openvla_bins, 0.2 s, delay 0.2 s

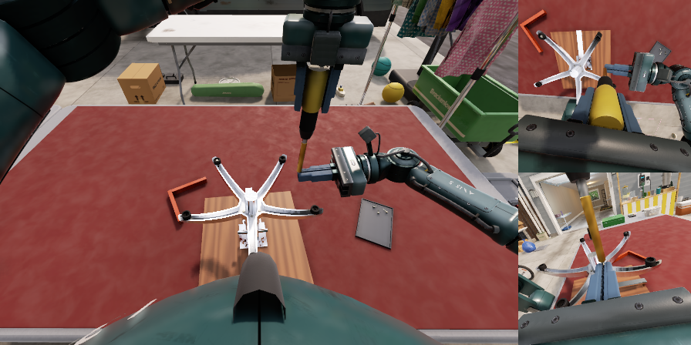R 100 6 512, -99 11 12, 0 -73 68, 2. L 89 -117 379, 0 69 72, 99 11 -11, 34. Base. Head 0 47. Camera 607, 0 -68 -73

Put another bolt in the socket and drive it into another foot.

128 128 128 128 128 128 0 128 128 128 128 157 159 0 128 128 128 128 128
